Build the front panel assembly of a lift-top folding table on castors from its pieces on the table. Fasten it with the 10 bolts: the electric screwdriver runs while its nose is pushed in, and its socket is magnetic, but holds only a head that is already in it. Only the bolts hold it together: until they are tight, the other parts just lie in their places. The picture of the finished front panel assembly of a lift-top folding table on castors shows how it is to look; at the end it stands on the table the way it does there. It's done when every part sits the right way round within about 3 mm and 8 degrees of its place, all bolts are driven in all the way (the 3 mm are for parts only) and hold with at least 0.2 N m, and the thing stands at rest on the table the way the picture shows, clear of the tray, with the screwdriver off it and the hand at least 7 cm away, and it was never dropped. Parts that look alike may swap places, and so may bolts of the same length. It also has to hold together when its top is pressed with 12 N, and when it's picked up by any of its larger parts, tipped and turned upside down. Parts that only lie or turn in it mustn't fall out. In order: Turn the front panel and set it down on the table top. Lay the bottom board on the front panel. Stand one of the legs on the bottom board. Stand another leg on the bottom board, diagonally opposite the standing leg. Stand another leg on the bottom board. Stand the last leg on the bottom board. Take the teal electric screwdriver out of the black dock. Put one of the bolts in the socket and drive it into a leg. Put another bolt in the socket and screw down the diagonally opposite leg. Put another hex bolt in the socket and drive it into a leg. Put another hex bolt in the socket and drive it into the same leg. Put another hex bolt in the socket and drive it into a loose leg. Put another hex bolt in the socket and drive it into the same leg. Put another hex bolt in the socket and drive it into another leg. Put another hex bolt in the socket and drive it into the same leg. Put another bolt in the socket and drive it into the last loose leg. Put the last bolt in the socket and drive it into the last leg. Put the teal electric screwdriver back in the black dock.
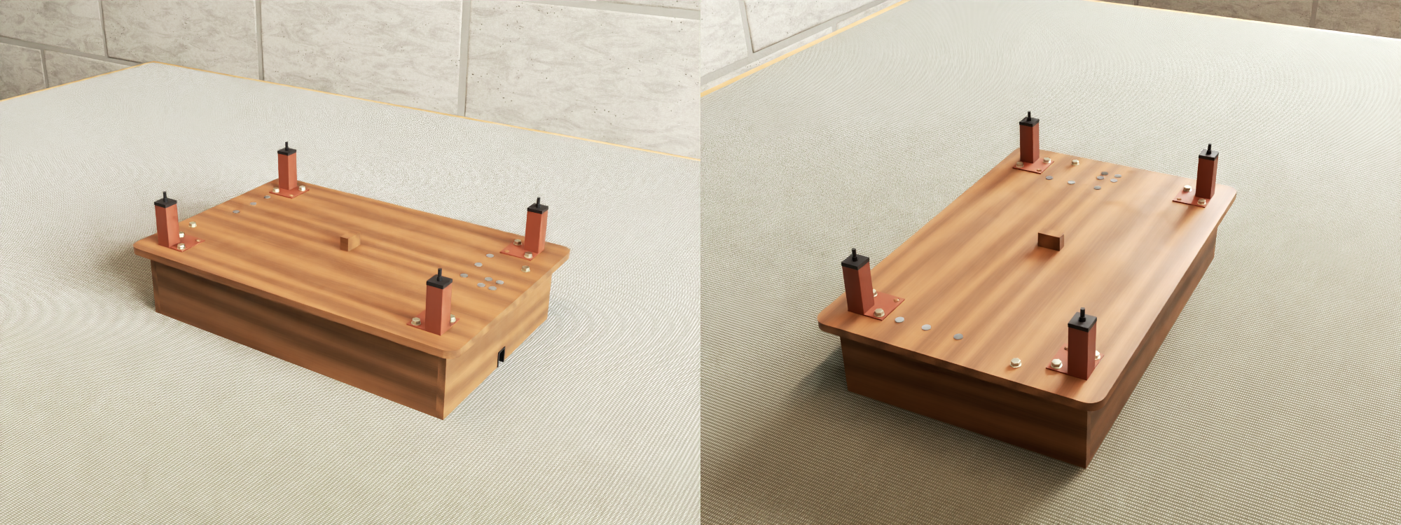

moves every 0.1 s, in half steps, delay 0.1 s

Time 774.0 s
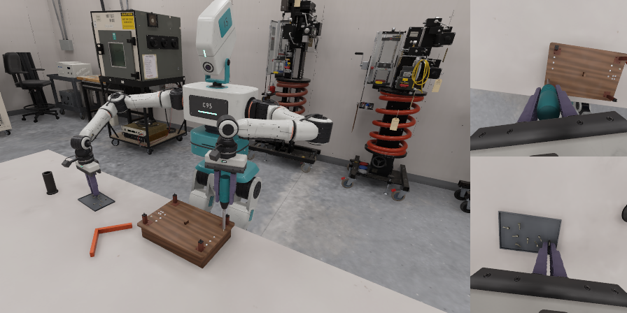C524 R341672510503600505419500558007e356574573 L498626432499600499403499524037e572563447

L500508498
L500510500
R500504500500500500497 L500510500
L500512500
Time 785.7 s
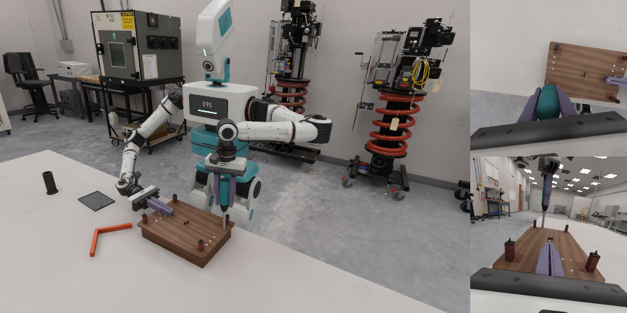C524 R446654452586512450450500414002e379618555 L498629433499600499403500524037e572563447

L498482496
L493466491
L485454485
L473456488
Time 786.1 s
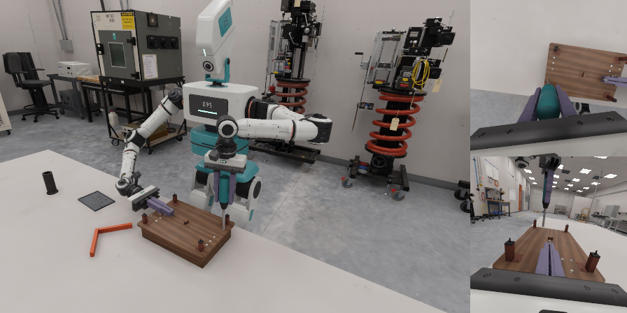C524 R446654452586512450450500413002e379618555 L497625432499600499403499524037e571562446

L456464500
L437474515
L422484528
L413494541
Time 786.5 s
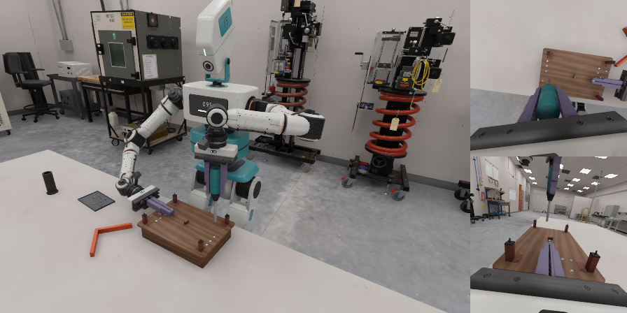C524 R446654452586512450450500413002e379618555 L488617433499600499403499524037e562559443

L412498547
L412498547
L414496547
L416496547e416486503
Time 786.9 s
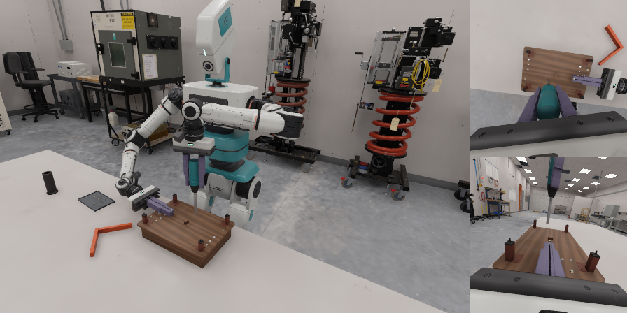C524 R446654452586512450450500413002e379618555 L469616443500600499403500524037e543557440

L419498543
L431504534
L448508524
L467512515
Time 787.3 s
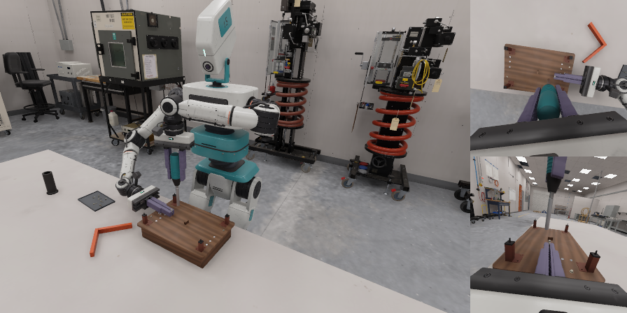C524 R446654452586512450450500413002e379618555 L451616453500600499403500524037e526555441

L486512505
L498510500
hold
hold
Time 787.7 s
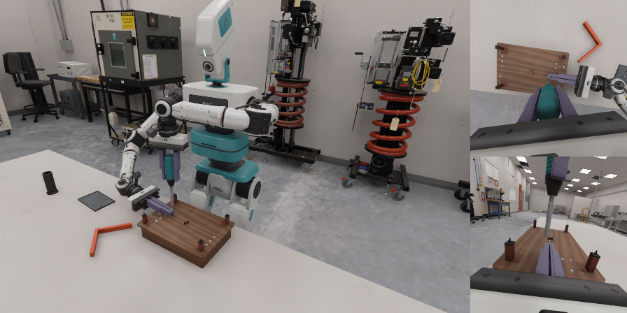C524 R446654452586512450450500413002e379618555 L447618455499600499403499524037e521556442

hold
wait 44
L498500494
L497504490
L497508488
